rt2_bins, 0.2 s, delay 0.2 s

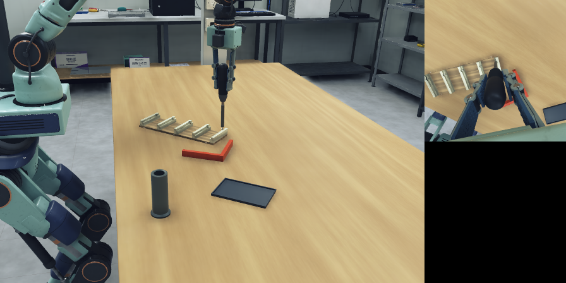R 598 25 950, 1 2 -100, 75 -67 -1, 32. Base. Camera 250 -1295 1330, 21 89 -40, 97 -22 2

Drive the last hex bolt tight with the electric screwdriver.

0 127 128 125 128 128 128 255 128 128 128
